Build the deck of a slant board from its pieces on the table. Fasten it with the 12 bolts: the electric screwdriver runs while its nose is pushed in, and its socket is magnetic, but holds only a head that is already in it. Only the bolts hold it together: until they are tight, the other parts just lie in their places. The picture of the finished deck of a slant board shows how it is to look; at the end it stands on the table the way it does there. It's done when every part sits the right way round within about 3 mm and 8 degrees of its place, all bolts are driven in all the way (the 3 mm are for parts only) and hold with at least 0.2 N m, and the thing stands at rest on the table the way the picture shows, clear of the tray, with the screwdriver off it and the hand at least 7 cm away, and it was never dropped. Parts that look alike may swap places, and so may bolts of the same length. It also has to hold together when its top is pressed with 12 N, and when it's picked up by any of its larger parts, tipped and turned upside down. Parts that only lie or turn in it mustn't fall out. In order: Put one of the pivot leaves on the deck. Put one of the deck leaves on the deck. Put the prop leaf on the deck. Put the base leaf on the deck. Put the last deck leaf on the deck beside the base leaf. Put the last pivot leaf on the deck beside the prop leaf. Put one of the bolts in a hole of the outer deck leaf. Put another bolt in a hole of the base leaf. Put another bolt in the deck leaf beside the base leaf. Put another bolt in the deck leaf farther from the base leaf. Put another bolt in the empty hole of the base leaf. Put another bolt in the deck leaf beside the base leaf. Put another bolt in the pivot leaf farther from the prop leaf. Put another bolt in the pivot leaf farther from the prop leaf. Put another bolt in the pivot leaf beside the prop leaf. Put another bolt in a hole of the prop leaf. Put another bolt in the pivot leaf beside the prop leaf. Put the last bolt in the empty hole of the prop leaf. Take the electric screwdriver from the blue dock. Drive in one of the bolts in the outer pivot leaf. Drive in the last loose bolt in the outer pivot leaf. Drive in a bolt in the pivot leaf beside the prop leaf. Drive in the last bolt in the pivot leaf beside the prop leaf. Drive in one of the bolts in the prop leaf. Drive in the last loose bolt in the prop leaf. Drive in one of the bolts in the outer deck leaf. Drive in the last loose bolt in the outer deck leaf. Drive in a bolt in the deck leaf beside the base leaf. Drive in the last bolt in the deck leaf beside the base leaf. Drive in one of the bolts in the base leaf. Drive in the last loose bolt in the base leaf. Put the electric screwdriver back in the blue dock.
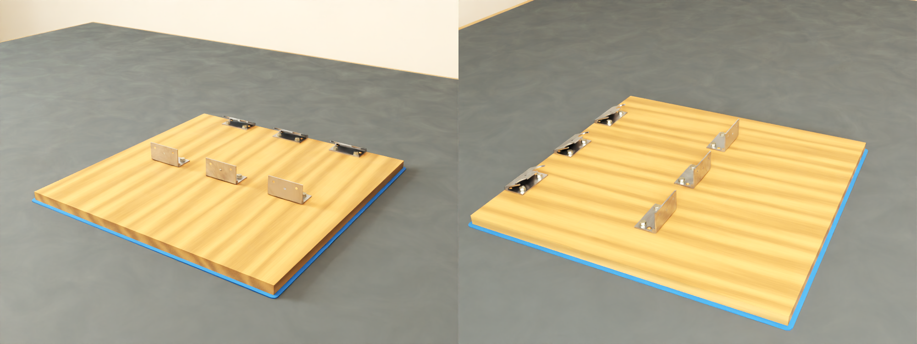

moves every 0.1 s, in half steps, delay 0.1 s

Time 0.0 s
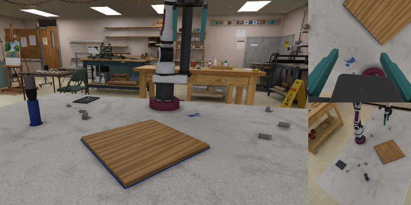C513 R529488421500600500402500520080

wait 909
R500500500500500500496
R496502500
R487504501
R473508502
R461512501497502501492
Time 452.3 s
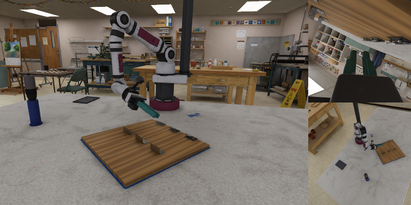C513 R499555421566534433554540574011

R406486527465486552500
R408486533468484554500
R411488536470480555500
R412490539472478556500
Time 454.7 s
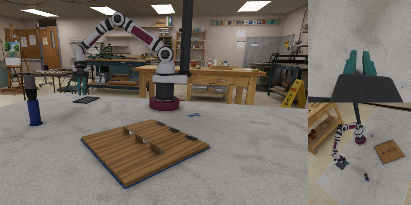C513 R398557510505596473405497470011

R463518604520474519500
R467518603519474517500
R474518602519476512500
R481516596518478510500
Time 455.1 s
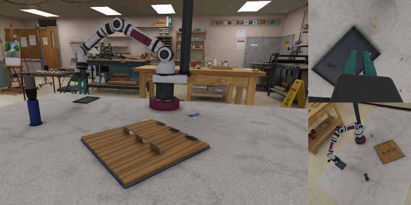C513 R391561533498599486413492452011

R487516581517482507500
R492516564513486505500
R494516545509490504500
R496516529507494503500
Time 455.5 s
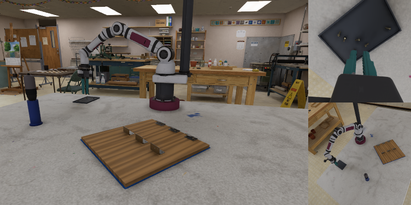C513 R389564547496600494419493442011

R498518514
R499518506
R501516503
R500510500
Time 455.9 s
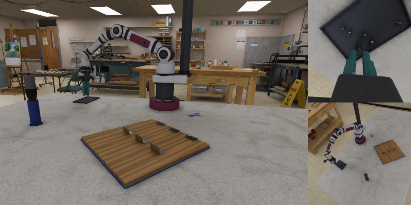C513 R389568550495600496420493441011

R501504498
hold
R500500500
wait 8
R500502500
R500506500
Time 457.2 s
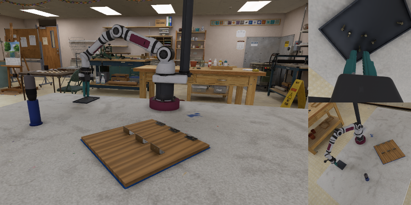C513 R389568549495600496420493441011

R500510500
R500508500
R500506500
hold
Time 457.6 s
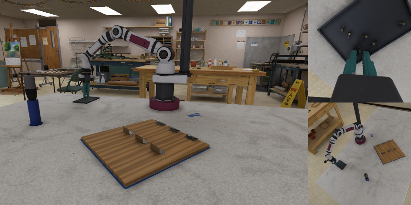C513 R389570549495600496420493441011

hold
R500502500500498500497
hold
R500502500500500500497
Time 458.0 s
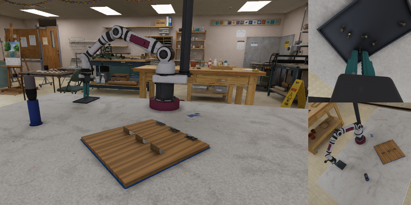C513 R389570549495600496420493440007

hold
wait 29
R500498500
R502492501
R501482498
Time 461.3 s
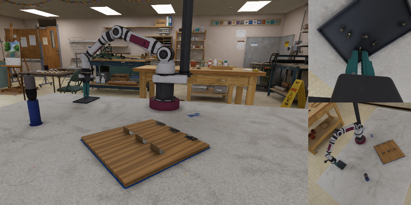C513 R389570549495600496420493441006

R501476494502500501500
R501476483504498502500
R504482469504496502500
R507484453506492502500
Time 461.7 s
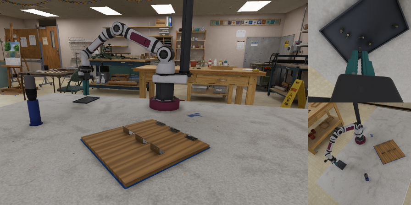C513 R390565546494600498421494439006

R511482439509490504500
R515482424512490507500
R520482413514488508500
R526480407514486508500
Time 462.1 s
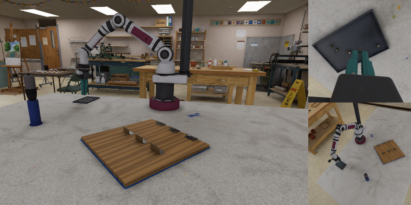C513 R393561530488599507426496432006

R531482407513484510500
R533484407513484510500
R535484406513484510500
R539484408511484511500
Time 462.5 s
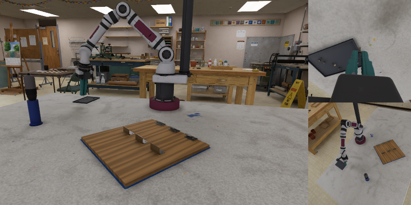C513 R400557509478596516435498424006

R541486413511484511500
R541488418512484512500
R540490421512486514500
R543492425509486515500
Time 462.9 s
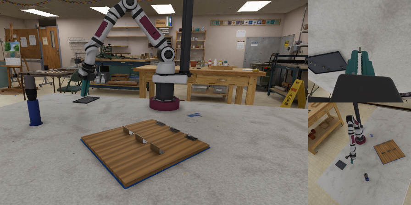C513 R409554491466591522445500417006

R546492422509484515500
R551492420510482517500
R556494419509480519500
R559494418509480519500
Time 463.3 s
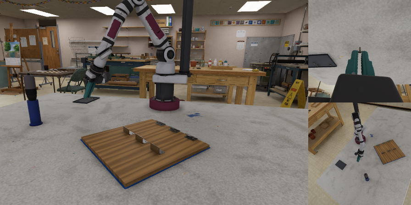C513 R420552473451584523457500410006

R559496418508480521500
R560498419508480523500
R563500418505478524500
R565504419505478524500
